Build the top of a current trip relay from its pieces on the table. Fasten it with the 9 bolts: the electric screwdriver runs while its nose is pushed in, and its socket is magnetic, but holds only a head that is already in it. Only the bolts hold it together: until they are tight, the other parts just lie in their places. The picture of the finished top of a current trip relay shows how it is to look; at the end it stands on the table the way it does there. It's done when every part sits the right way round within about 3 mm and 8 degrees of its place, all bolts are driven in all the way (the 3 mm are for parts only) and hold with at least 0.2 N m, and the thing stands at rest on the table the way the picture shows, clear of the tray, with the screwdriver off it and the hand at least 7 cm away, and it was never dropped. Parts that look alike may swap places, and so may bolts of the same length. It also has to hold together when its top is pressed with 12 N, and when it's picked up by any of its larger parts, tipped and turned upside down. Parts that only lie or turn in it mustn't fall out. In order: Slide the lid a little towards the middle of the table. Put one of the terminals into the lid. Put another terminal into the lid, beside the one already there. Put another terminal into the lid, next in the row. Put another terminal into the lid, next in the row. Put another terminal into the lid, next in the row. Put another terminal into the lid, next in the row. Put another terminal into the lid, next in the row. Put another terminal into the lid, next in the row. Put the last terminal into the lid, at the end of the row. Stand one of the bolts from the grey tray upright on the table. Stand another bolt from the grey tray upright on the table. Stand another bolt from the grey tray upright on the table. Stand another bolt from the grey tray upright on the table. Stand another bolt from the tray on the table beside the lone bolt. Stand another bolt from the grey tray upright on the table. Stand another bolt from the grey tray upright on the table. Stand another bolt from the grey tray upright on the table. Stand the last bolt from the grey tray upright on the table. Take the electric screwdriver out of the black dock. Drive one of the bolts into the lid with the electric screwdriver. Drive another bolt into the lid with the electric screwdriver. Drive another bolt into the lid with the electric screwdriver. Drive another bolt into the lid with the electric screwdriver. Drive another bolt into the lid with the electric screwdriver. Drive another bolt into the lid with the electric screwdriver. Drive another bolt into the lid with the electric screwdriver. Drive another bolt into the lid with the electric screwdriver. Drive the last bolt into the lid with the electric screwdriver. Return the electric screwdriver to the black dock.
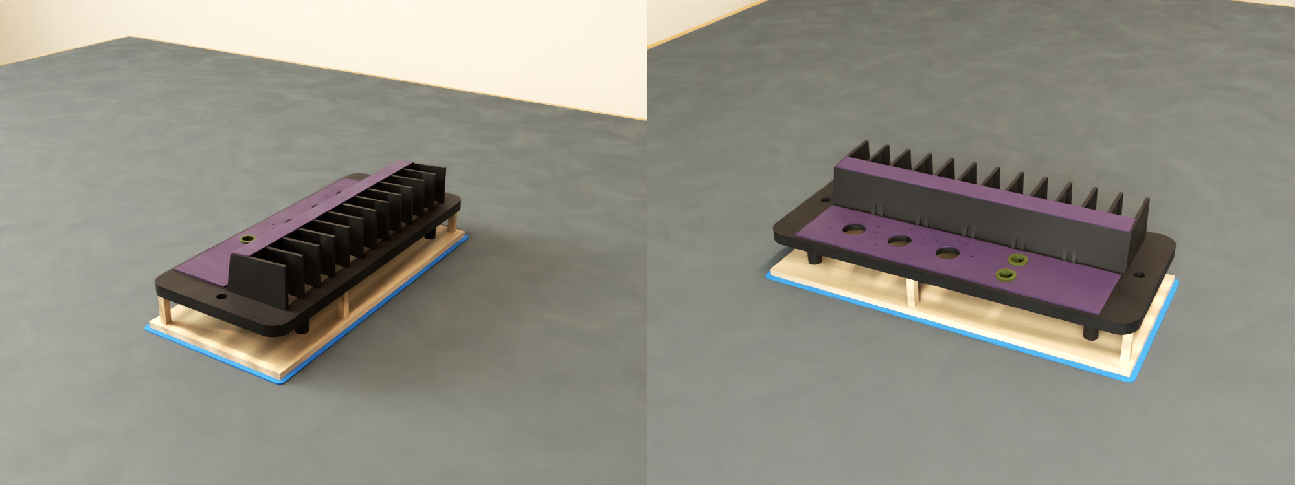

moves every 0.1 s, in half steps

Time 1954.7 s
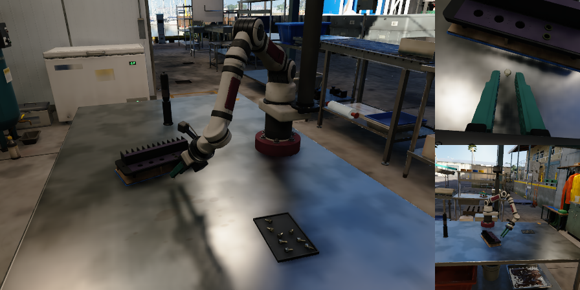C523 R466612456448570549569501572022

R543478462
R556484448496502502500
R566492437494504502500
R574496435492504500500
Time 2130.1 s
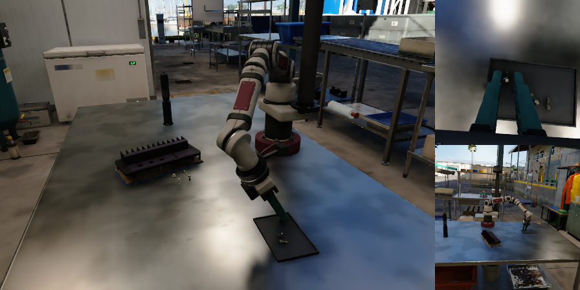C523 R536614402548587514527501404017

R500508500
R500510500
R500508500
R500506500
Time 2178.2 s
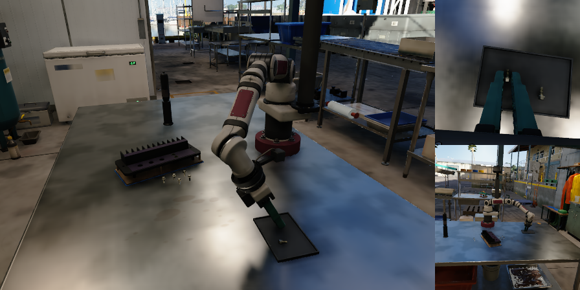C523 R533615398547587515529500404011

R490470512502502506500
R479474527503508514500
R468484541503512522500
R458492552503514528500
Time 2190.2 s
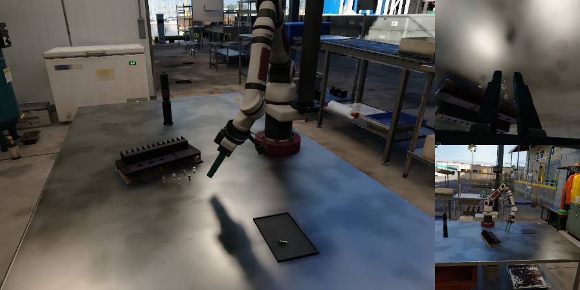C523 R493608447457588520466505406017

R547502426491484464500
R545502426489484464500
R545500426489484464500
R545500426489484464500
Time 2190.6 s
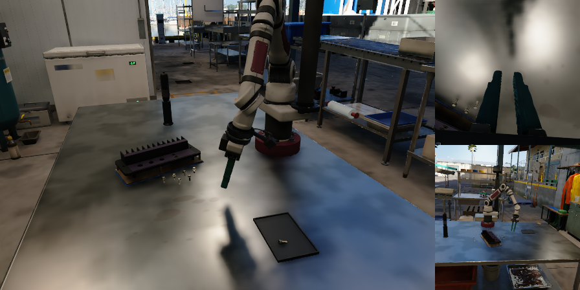C523 R503608432479597510479506403017

R545498424489484464500
R547498426489484466500
R547498426489484466500
R547496428489486464500
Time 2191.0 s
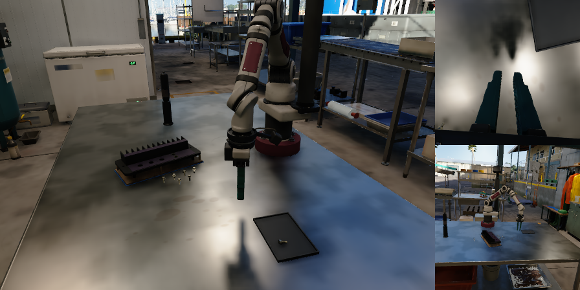C523 R512608416502600503491503400017

R545496428489486464500
R545498426489484464500
R545500426489484464500
R543502428489484466500
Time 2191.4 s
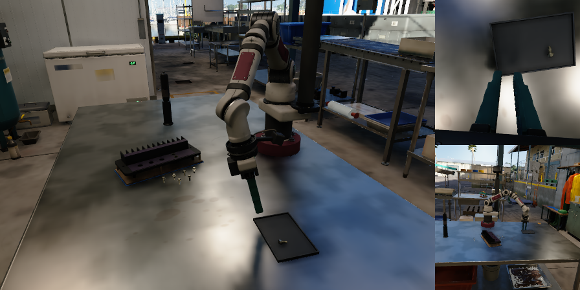C523 R521607402524597498501498400017

R539502430489486466500
R536504439491488470500
R530506447491490474500
R524510457491492480500
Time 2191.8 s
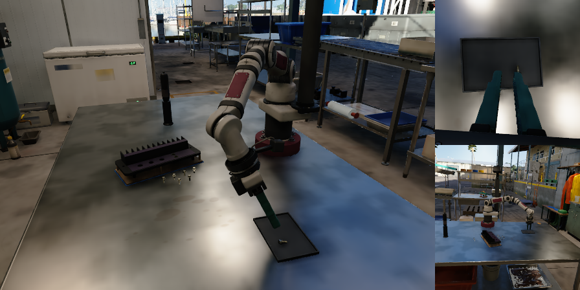C523 R529608388546589496510490401017

R519512465493494484500
R513516475496496490500
R507520486498498494500
R504518494
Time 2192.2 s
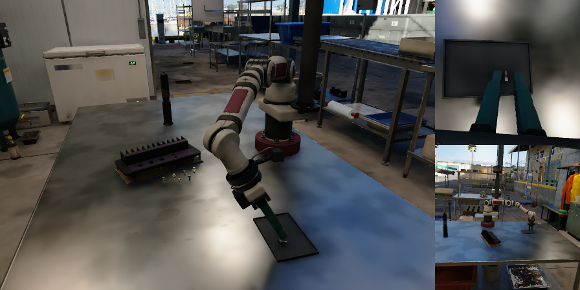C523 R531611384551586496513488402017

R502514498
R500512498
R500508498
hold
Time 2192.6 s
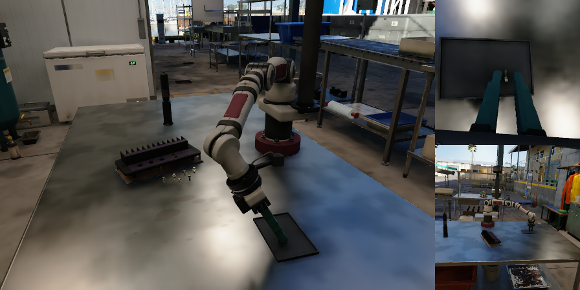C523 R532613384551586495512487402017

hold
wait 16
R500502500
R500504500
R500506500
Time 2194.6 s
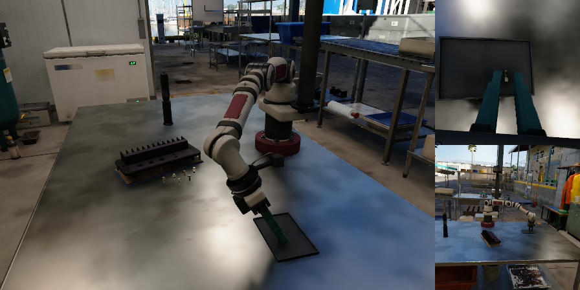C523 R532614384551586495512487402017

R500508500
R500508500
R500508500
R500506500
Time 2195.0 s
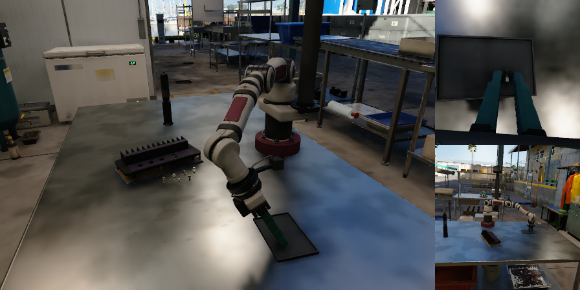C523 R532616384551586495512487402017

R500506500
hold
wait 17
R500500500500500500497
hold
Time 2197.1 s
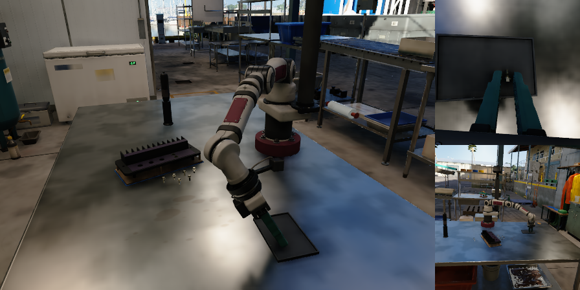C523 R532616384551586495512487402017

hold
R500500500500500500497
hold
R500500500500500500497
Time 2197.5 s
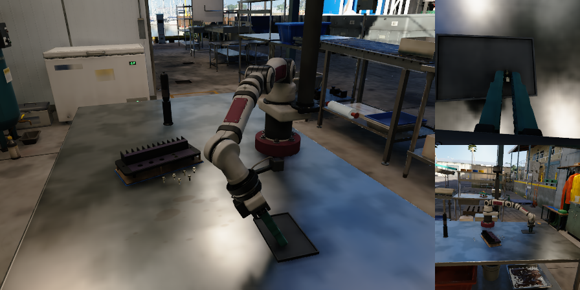C523 R532616384551586495512487402011

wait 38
R500498500
R500492500
R498484502
R494476506500502502500
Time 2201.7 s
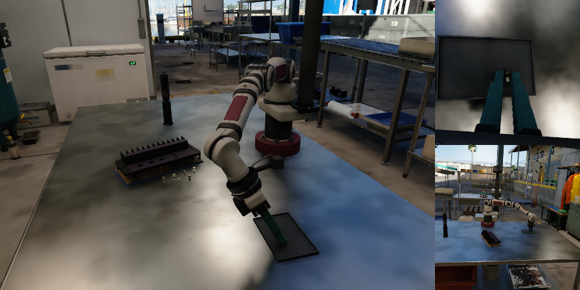C523 R532615384551586495512487402011

R486472513500504506500
R473476525503508514500
R459484536505510522500
R448492546507512528500
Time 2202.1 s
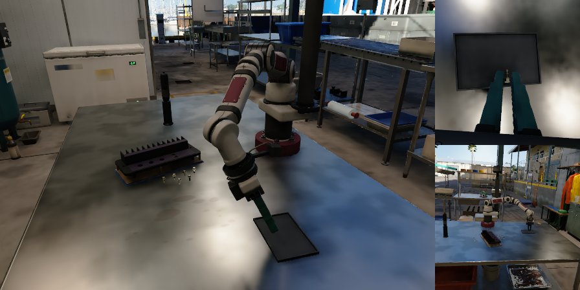C523 R526610389543590493508489401011

R440496552507516534500
R436498555507516536500
R436498553507516534500
R438500552507516534500
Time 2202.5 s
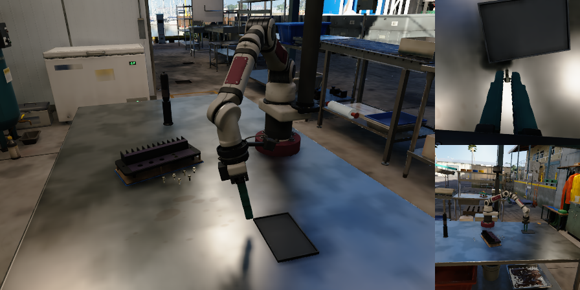C523 R513609400519598494498494400011

R440500554507516536500
R438500554509516536500
R436500555509516534500
R434502557507516536500
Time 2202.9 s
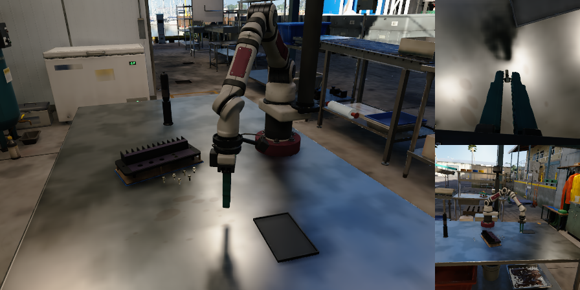C523 R502609410497600497488497401011

R434500557507516536500
R436498557509516536500
R436500557509516536500
R436502557507518536500
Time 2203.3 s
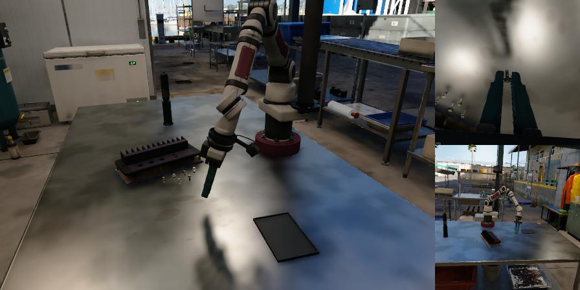C523 R487609424470595505476497403011

R436502555507518536500
R434500555507516536500
R436498553507516536500
R440498550505516534500
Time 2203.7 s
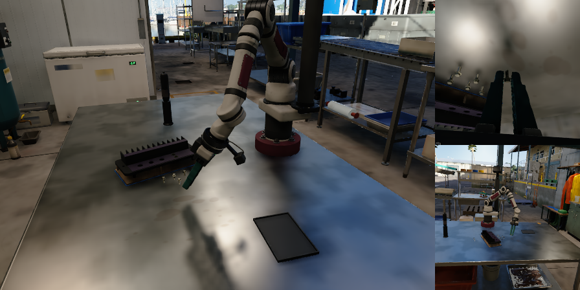C523 R473609435448585514466494406011

R446500544505514532500
R455504538505512528500
R463506531505510522500
R473510523503508518500
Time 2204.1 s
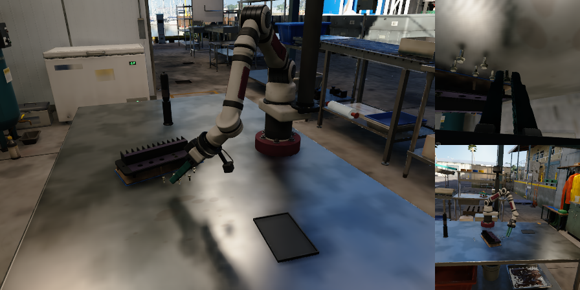C523 R464610444435573521459490409011

R481512515503506514500
R486514511
R490514506500502504500
R496514504
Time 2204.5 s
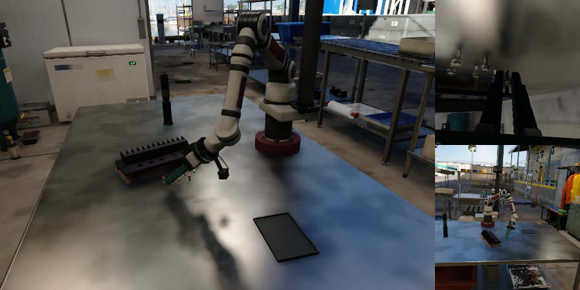C523 R461613446431569524457488411011

R498512500
R500510500
R500506500
R500504500
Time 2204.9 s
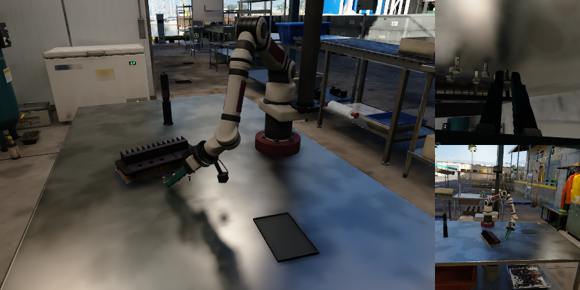C523 R461615447431568524457488411011

hold
R500502500
hold
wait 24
R500502500
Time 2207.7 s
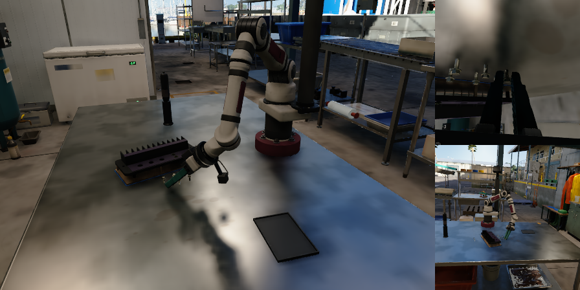C523 R461615447431568524457488411011

hold
R500502500
R500502500500500500508
hold
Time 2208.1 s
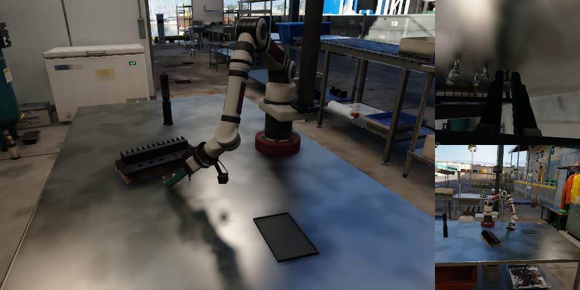C523 R461616447431568524457488411011

hold
hold
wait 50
R502496498
R506492498
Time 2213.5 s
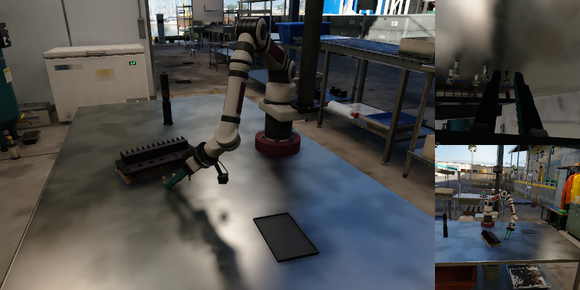C523 R461616446431568524457488411019

R508482500
R510472502
R508464510500498496533
R505456522500496490500
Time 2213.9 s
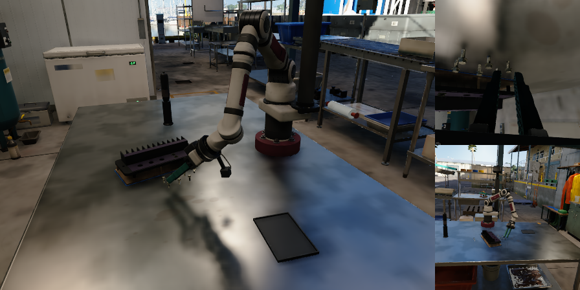C523 R463610447432569523457488410019

R502456540499492484500
R498460558497490480500
R495464576497488476500
R493468588499484474500
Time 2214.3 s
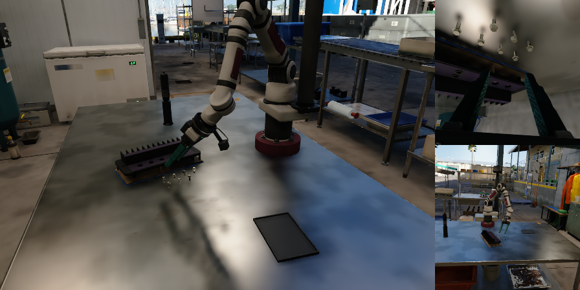C523 R462602456439577518462491408052

R492472594499484472500
R492476596499484474500
R492476598501484476500
R494474598501484478500
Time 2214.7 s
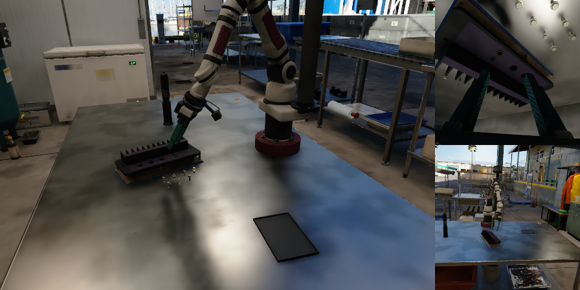C523 R461596476453588509473496404052

R494474598501482480500
R494474598503482482500
R492476598503484484500
R492476598503484486500
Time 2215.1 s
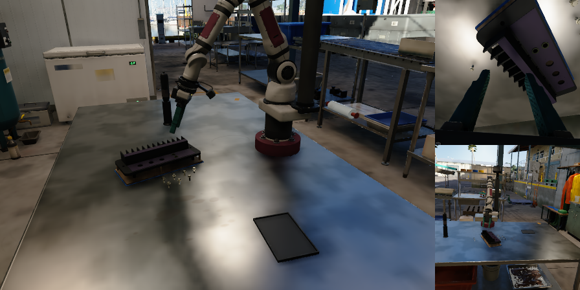C523 R459590500467594503487499401052

R490478600504482488500
R488478605504482490500
R488478607504482492500
R492480604504482492500
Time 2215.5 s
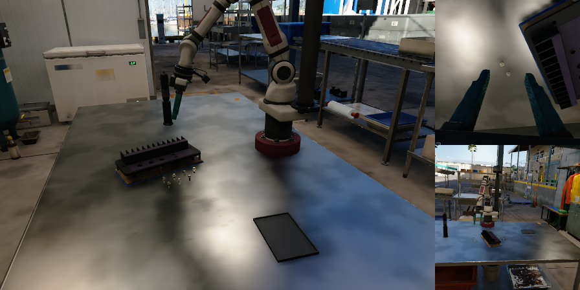C523 R457585522474596499502499400052

R494482600504482494500
R492482598504482496500
R490480598504484498500
R490480602504484500500
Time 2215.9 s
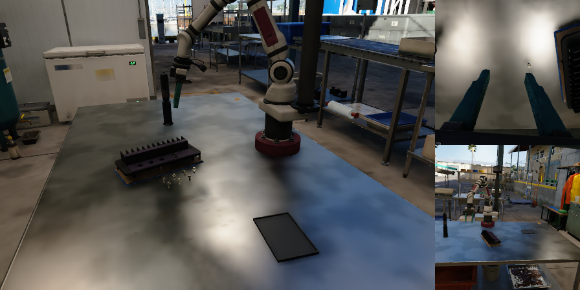C523 R455581540477597496514500401052

R492482604504482500500
R490482602504482498500
R490484602504482498500
R488486603502482500500
